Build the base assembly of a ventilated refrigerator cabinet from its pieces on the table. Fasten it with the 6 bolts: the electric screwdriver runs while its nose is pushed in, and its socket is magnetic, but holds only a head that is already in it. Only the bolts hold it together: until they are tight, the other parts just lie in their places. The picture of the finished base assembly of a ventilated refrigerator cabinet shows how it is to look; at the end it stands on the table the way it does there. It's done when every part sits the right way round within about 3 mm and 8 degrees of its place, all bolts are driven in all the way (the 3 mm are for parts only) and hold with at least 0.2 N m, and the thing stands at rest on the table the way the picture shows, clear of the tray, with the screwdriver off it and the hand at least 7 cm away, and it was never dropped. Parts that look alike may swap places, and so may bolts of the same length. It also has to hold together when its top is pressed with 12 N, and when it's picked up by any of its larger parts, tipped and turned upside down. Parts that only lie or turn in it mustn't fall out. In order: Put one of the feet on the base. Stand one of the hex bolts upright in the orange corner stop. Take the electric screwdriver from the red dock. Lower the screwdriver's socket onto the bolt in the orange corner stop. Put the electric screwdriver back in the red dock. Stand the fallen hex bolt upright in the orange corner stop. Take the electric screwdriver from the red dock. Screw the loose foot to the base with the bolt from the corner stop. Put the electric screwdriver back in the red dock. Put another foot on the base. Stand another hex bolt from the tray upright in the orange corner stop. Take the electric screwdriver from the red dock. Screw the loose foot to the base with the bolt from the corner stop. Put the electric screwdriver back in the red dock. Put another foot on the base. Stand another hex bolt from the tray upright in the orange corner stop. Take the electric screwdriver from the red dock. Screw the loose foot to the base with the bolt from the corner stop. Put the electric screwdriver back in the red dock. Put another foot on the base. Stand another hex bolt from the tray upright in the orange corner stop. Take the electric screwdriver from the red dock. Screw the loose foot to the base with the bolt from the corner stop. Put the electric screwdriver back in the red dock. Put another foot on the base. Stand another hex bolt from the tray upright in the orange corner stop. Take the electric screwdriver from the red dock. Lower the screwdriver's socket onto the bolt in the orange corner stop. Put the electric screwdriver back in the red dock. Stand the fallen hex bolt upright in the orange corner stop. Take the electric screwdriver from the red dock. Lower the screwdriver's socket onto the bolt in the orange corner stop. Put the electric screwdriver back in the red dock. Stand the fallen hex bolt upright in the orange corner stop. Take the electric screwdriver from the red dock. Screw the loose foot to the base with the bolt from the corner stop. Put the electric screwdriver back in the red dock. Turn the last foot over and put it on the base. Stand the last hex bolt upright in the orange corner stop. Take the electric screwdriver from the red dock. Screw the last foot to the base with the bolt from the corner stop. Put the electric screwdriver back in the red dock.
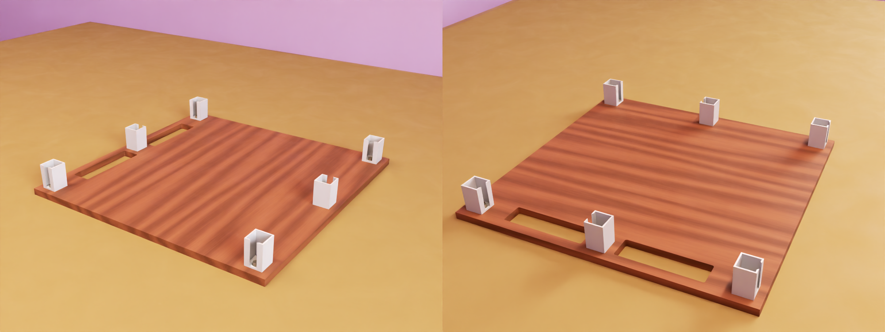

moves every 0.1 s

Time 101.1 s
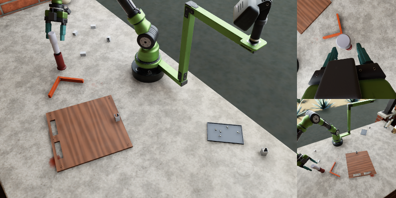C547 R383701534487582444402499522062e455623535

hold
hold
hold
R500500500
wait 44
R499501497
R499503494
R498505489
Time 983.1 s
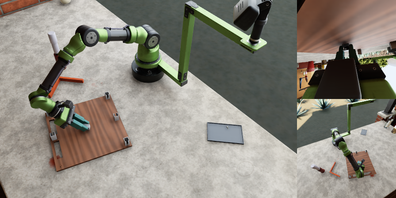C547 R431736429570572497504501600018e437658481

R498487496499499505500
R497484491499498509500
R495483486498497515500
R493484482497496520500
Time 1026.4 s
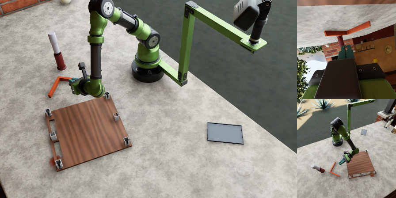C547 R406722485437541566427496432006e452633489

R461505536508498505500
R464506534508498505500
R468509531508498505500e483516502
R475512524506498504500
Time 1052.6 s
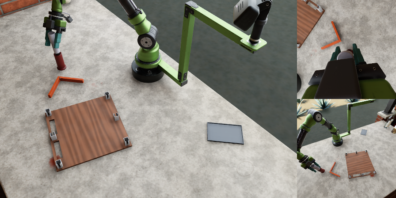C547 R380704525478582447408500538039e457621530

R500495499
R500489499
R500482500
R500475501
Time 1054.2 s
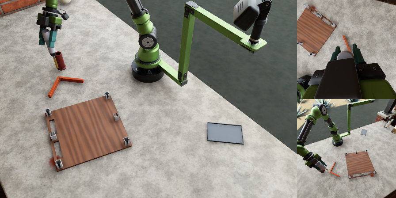C547 R384689502478582446407500538039e469615523

R502524488
R501517494
R500510498
R500504500
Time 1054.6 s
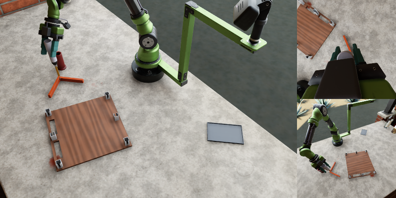C547 R384697499478582447408499538039e467616522

hold
hold
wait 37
R500500500
R500501500
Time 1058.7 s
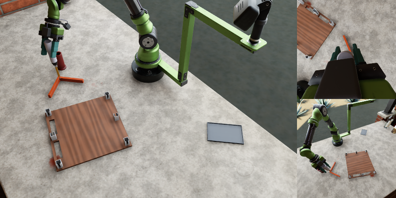C547 R384698499478582448408499538039e467616522

R500503500
R500504500
R500503499
R500502499
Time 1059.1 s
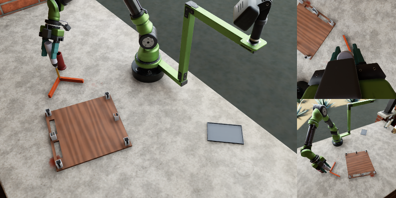C547 R384699499478582448408499538039e466616522

R500501500
hold
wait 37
R500500500
R500501500
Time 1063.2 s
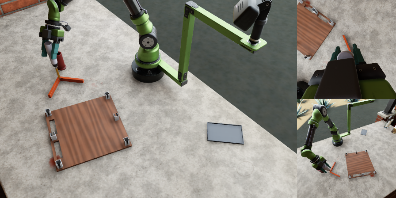C547 R384700499478582448408499538039e466617522

hold
R501501501
hold
hold
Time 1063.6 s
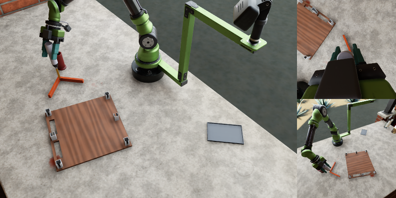C547 R384700499478582447408499538039e466617522

R500500500
hold
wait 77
R499500501
hold
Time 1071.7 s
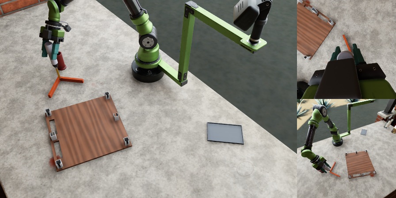C547 R384700499478582447408499538039e465617522

hold
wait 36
R500501500
R500503500
R500504500
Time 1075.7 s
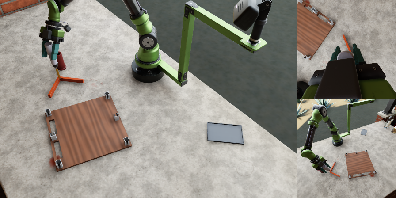C547 R384701499478582447408499538039e465617522

R500504501
R499504501
R499504500
R500503500
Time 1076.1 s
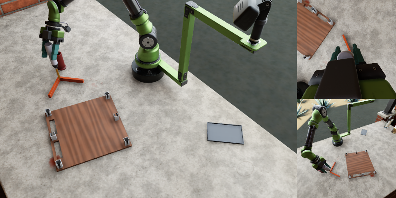C547 R384701499478582447408500538039e464617522

hold
hold
hold
R501501500500498500500
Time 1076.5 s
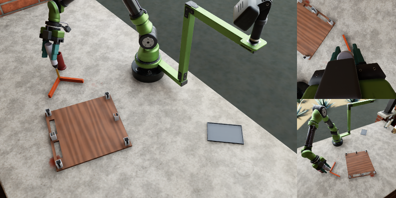C547 R384701499478582447407499538039e465617522

R501499500500496500500
R502500499500493500500
R502501499500490500500
R502501499500488500500
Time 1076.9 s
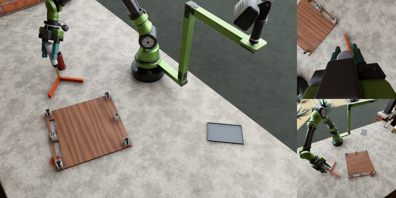C547 R385701499484582445404500527039e463618523

R502501499500488500500
R502500499500488500500
R502500499500489500500
R502500499500493501500
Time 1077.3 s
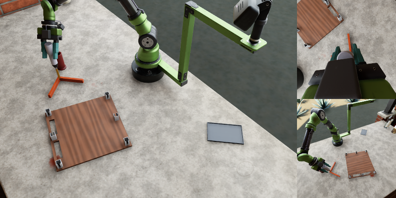C547 R386701499494582443401500511039e459620524

hold
R500500500
hold
hold
R500500500500500500500
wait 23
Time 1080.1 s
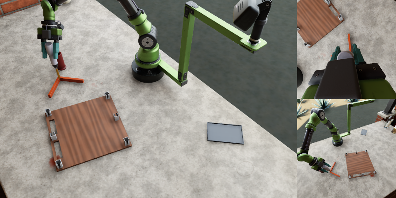C547 R386701499494582443400499510039e459620524

hold
hold
hold
hold
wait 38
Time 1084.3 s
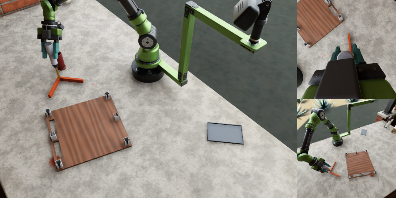C547 R386701499494582443400499510039e459620524

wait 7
R500499500
R500497500
R500491499
R500486497500501500500
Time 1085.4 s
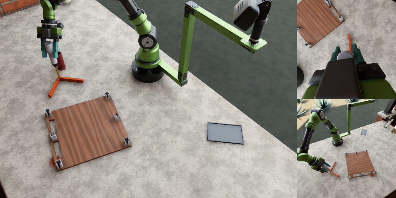C547 R386699498494582443400499510039e459620524

R502482490500503500500
R504480481501504500500
R506481470502507500500
R508483462501510500500
